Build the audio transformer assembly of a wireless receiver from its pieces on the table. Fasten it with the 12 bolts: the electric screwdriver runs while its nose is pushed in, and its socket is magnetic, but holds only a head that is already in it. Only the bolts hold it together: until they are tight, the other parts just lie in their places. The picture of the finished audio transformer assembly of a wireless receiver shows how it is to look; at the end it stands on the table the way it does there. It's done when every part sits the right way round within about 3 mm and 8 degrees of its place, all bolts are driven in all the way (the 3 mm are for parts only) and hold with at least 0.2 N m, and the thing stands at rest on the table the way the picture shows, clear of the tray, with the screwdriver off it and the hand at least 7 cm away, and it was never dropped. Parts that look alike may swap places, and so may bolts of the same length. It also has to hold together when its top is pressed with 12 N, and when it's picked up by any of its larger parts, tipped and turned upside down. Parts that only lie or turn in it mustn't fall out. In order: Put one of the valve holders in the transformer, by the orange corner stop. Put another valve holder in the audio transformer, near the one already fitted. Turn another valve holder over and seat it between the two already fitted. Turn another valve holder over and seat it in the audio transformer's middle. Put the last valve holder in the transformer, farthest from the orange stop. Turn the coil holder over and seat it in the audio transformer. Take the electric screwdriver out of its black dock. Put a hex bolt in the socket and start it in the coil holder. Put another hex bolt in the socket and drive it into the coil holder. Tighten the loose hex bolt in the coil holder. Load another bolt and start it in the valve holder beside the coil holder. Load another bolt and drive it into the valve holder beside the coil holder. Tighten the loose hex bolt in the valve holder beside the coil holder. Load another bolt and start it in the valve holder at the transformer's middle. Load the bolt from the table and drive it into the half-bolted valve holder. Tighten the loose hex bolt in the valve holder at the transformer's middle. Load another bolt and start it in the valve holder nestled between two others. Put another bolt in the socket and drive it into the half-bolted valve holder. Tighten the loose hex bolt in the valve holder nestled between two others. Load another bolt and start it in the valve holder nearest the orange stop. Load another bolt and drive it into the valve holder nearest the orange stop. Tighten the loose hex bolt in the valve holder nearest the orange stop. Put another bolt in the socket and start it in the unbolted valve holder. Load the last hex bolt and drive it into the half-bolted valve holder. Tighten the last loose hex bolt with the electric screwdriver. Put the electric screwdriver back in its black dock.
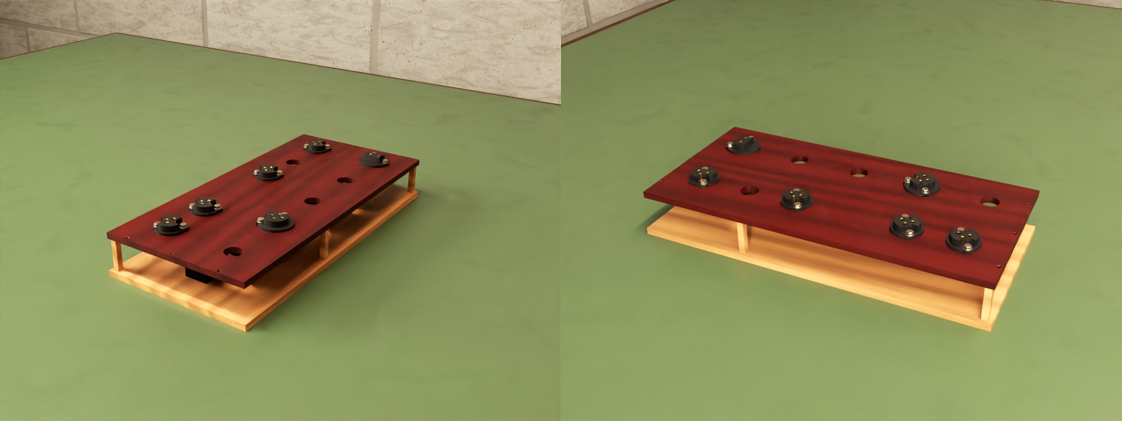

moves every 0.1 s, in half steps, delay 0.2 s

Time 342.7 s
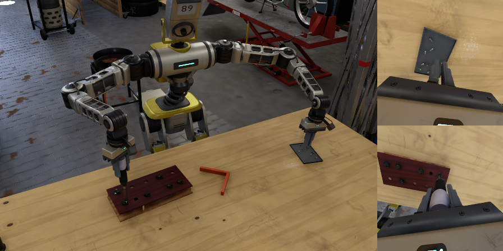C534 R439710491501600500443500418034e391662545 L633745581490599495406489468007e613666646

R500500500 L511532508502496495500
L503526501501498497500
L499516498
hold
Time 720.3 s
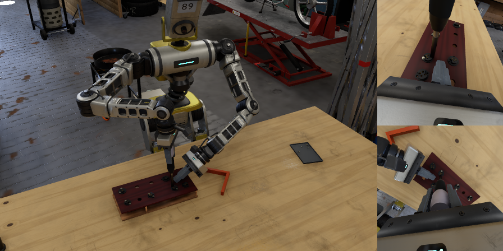C534 R480714515509600499478501403034e406664536 L483747522424553461454501589000e565709603

hold
hold
hold
hold
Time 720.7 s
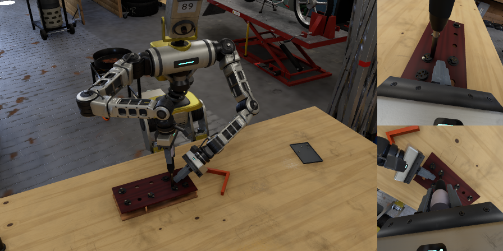C534 R480713515509600499478501403034e406664536 L483747522424553461454501589000e565709603

R494488505502500499500
hold
R496488506
hold
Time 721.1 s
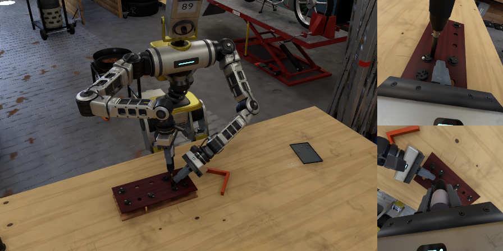C534 R480713515509600499478501403034e406664536 L483747522424553461454501589000e565709603

hold
hold
hold
R496488504
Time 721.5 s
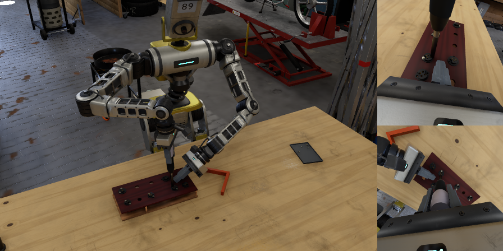C534 R480713515509600499478501403034e406664536 L483747522424553461454501589000e565709603

R496488504502500499500
R494488505
R496488504500500500500
R496488504
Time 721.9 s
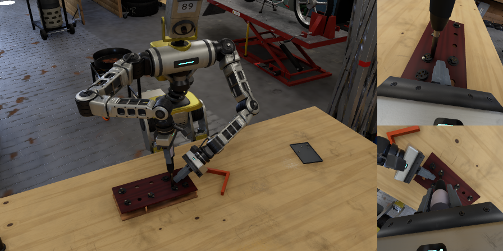C534 R480713515510600499478502403034e405664536 L483747522424553461454501589000e565709603

hold
hold
hold
hold
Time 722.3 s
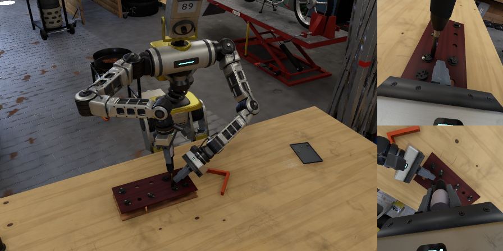C534 R480713515510599499478501403034e405664537 L483747522424553461454501589000e565709603

hold
hold
hold
hold
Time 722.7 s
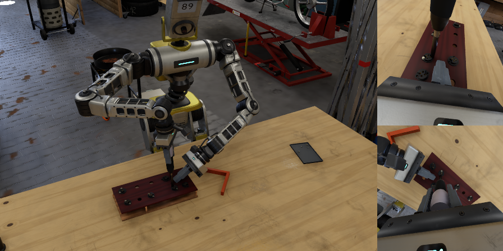C534 R480713515510599499478501403034e405664537 L483747522424553461454501589000e565709603

hold
hold
hold
hold
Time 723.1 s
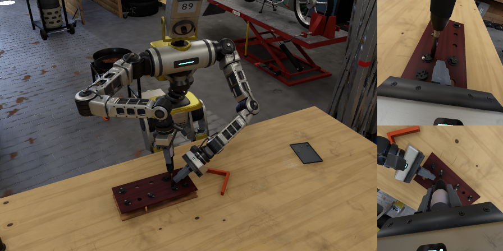C534 R480713515510599499478501403034e405664537 L483747522424553461454501589000e565709603

hold
hold
hold
hold
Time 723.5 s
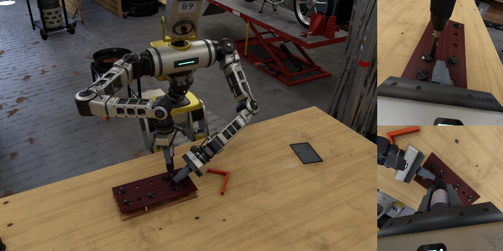C534 R480713515510599499478501403034e405664537 L483747522424553461454501589000e565709603

R496490504502500499500
hold
R496490504500500500500
hold
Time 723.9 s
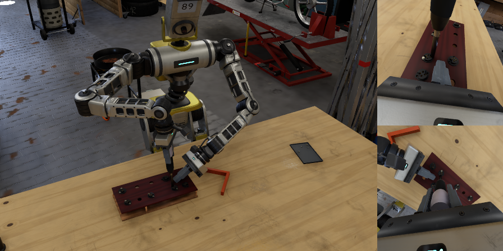C534 R479713515511599499478502403033e405664537 L483747522424553461454501589000e565709603

R496492504
hold
hold
hold
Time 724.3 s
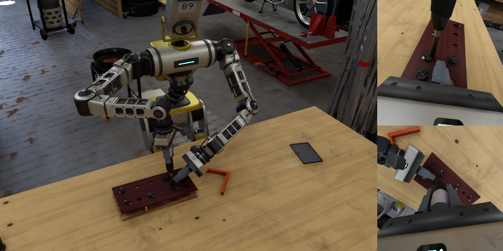C534 R479713515511599499478502403034e404664537 L483747522424553461454501589000e565709603

hold
hold
hold
hold
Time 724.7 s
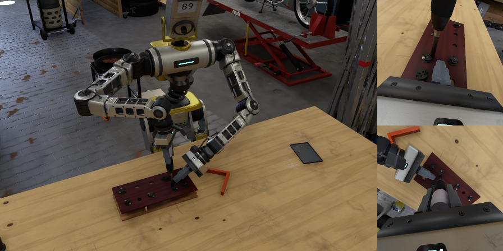C534 R479713515511599499478502403034e404664537 L483747522424553461454501589000e565709603

hold
hold
R498492505
R497494504
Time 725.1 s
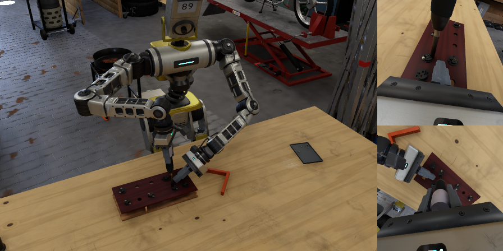C534 R479713515511599499478502403034e404664537 L483747522424553461454501589000e565709603

R497492504
hold
R496492506500500500500
hold
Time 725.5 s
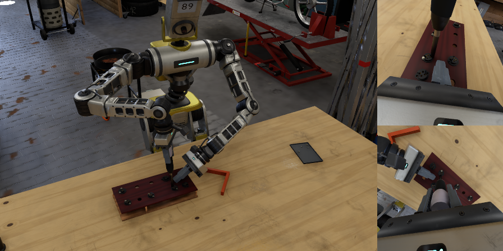C534 R479713515511599499478502403034e404664537 L483747522425553461454501589000e565709603

R496492504
R494494505502500499500
R494494505501500497500
hold
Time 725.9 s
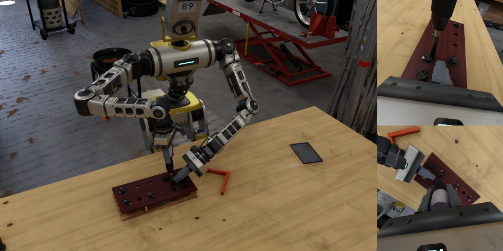C534 R479713515512599499478502403034e404664537 L483747522425553461454501589000e565709603

hold
hold
hold
hold
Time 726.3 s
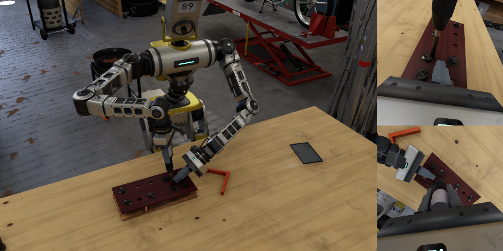C534 R479713515513599499478502403034e403664538 L483747522425553461454501589000e565709603

hold
hold
hold
hold
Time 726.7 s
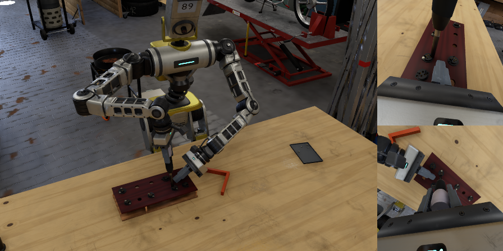C534 R479713515513599499478502403034e403664538 L483747522425553461454501589000e565709603

hold
hold
hold
hold
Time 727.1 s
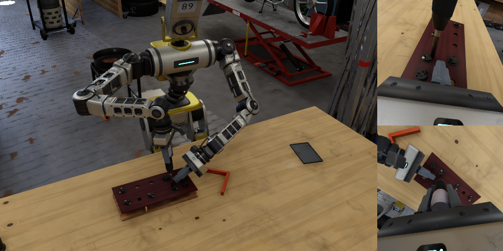C534 R479713515513599499478502403034e403664538 L483747522425553461454501589000e565709603

hold
hold
hold
hold
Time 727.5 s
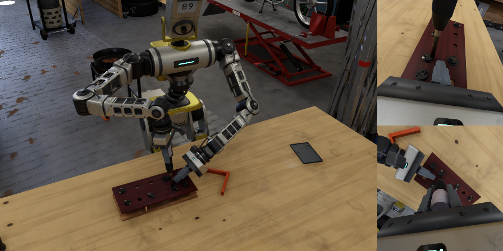C534 R479713515513599499478502403034e403664538 L483747522425553461454501589000e565709603

hold
hold
hold
hold
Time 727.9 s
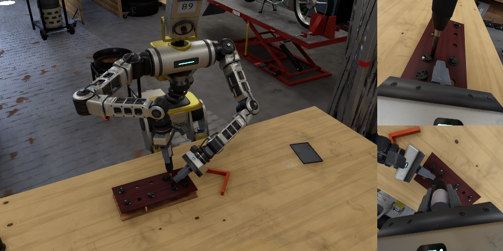C534 R479713515513599499478502403034e403664538 L483747522425553461454501589000e565709603

hold
hold
hold
hold
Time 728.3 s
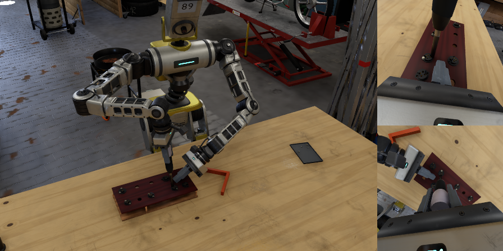C534 R479713515513599499478501403034e403664538 L483747522425553461454501589000e565709603

hold
hold
hold
hold
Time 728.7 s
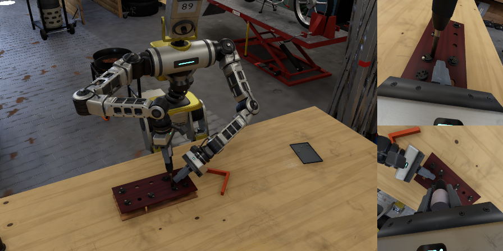C534 R479713515513599499478502403034e403664538 L483747522425553461454501589000e565709603

hold
hold
hold
hold
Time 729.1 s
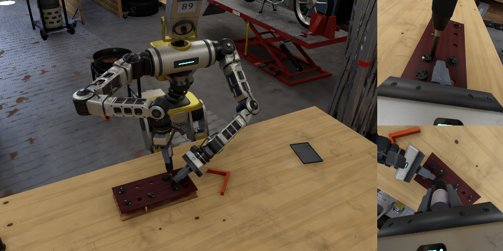C534 R479713515513599499478502403034e403664538 L483747522425553461454501589000e565709603

hold
hold
hold
hold
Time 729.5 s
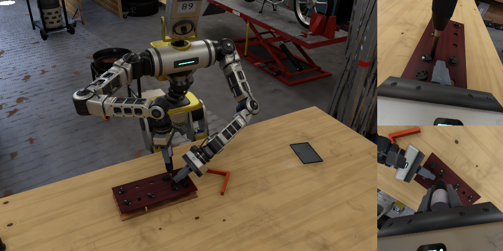C534 R479713515513599498478501403034e403664538 L483747522425553461454501589000e565709603

hold
hold
hold
hold
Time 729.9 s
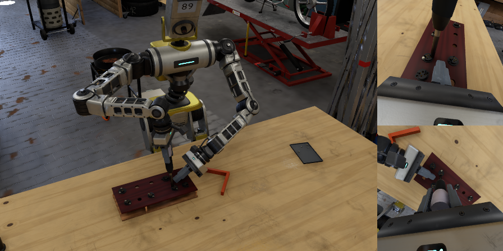C534 R479713515513599498478501403034e403664538 L483747522425553461454501589000e565709603

hold
hold
hold
hold
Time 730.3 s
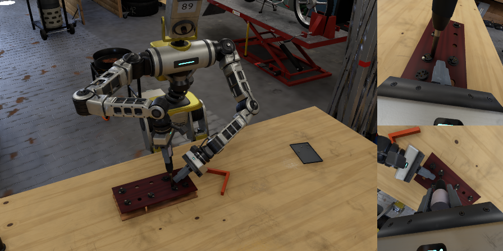C534 R479713515513599498478501403034e403664538 L483747522425553461454501589000e565709603

hold
hold
hold
hold
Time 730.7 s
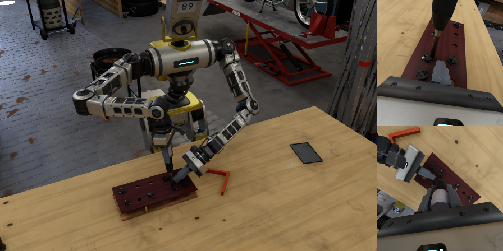C534 R479713515513599498478501403034e403664538 L483747522425553461454501589000e565709603

hold
hold
hold
hold
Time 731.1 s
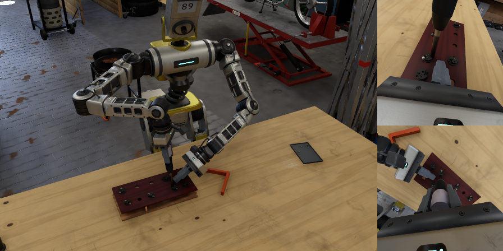C534 R479713515513599498478501403034e402664538 L483747522425553461454501589000e565709603

hold
hold
hold
hold
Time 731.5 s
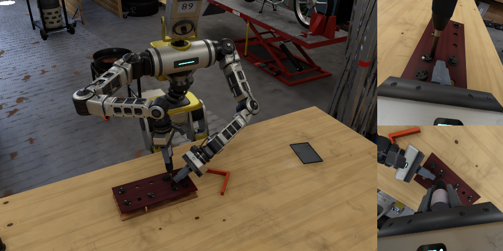C534 R479713515513599498478501403034e402664538 L483747522425553461454501589000e565709603

hold
hold
hold
hold
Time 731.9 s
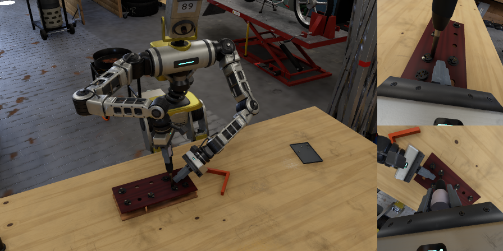C534 R479713515513599498478501403034e402664538 L483747522425553461454501589000e565709603

hold
hold
hold
hold
